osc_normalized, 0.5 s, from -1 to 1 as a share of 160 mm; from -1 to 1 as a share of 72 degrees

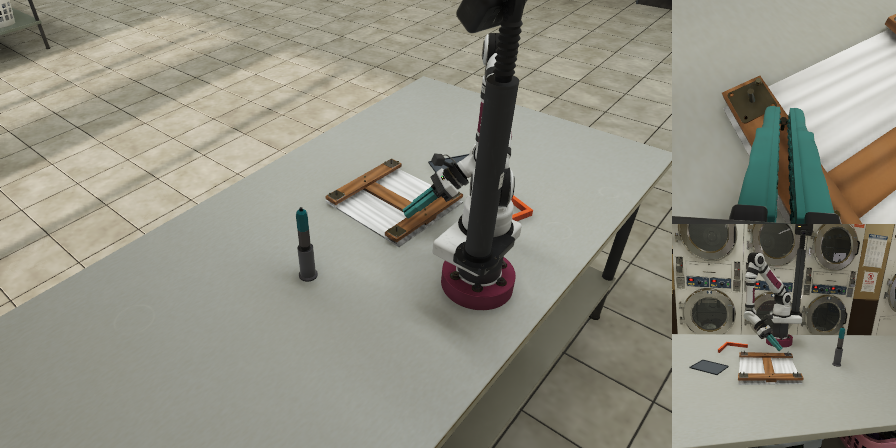R 253 -59 64, 49 61 -62, 77 -64 -2, 6. Camera -442 906 975, 55 -55 -62, -73 -68 -5

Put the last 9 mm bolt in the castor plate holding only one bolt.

[-0.091, 0.166, -0.018, 0.023, -0.060, 0.067, 1.00]
